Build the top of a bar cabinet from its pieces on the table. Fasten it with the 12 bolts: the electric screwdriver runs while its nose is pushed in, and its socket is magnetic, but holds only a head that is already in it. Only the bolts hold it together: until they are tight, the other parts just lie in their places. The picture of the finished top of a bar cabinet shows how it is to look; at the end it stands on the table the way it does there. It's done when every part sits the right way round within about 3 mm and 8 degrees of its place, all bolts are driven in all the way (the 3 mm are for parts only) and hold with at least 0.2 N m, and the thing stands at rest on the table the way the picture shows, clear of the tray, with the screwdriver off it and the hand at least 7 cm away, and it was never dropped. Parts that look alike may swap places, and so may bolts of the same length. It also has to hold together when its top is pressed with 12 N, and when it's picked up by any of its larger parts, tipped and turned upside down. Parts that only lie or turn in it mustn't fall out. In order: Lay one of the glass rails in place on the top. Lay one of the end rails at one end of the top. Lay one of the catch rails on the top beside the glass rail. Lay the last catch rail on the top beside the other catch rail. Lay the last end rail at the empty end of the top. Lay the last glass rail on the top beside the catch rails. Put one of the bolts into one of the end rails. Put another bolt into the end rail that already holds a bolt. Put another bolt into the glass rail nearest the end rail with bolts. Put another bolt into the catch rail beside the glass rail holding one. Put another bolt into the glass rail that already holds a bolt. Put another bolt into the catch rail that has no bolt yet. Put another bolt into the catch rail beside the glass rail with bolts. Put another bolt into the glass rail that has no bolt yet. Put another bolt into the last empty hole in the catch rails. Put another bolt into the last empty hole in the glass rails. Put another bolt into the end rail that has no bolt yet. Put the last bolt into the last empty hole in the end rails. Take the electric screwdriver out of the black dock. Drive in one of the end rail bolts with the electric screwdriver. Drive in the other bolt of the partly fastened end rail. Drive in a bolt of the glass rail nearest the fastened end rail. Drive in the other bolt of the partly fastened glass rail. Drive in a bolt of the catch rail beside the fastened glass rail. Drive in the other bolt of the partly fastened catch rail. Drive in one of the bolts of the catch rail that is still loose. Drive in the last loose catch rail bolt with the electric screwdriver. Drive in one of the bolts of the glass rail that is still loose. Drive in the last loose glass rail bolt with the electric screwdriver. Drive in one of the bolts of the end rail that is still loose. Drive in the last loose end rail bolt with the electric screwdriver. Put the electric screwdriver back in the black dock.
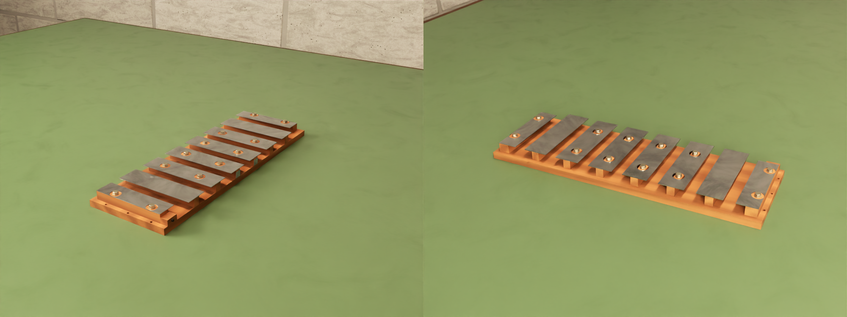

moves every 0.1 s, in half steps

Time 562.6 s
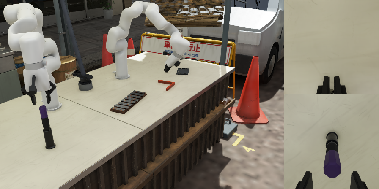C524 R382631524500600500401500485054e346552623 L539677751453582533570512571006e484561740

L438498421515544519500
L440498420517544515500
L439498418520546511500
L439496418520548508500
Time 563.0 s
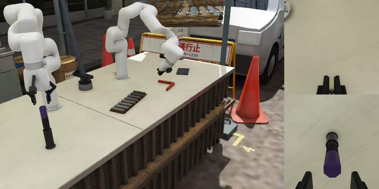C524 R382631524500600500401500485054e346552623 L526677734460571557588513546006e479562732

L439496418520550508500
L443496420521550505500
L445498417521550502500
L447496413519552499500
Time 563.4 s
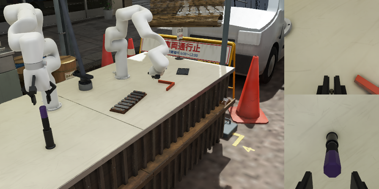C524 R382631524500600500401500485054e346552623 L513676716483560578599512511006e472564723

L445496417520552498500
L442496416518554495500
L439498416517556493500
L440498417515558490500
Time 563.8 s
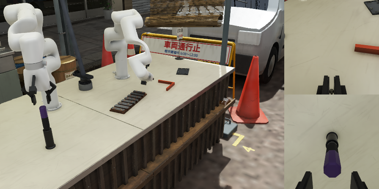C524 R382631524500600500401500485054e346552623 L501675698518549585596510474006e462569714

L441500414514560488500
L443500413513560486500
L443498413511560485500
L441498412509564484500
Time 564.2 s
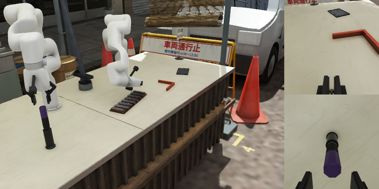C524 R382631524500600500401500485054e346552623 L489675679557538573577506436006e450575707

L439498408507566483500
L442498409505566482500
L444500412501566484500
L445500414500564486500
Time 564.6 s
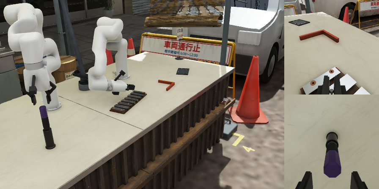C524 R382631524500600500401500485054e346552623 L476674660589527538539502408006e437579705

L459510434499552488500
L472520456499536491500
L490524478499520496500
L500518493
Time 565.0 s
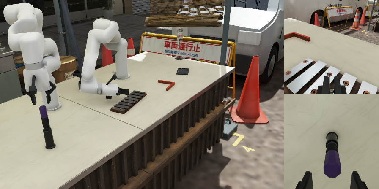C524 R382631524500600500401500485054e346552623 L469678649597521511512500401006e431582705

L504510499
hold
hold
hold
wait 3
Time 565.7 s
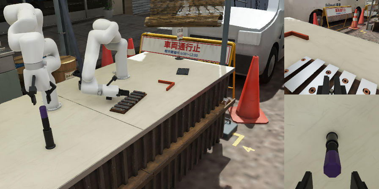C524 R382631524500600500401500485054e346552623 L469679649597521511511500401006e431583704

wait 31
L500502500
L498504501
hold
L500502500
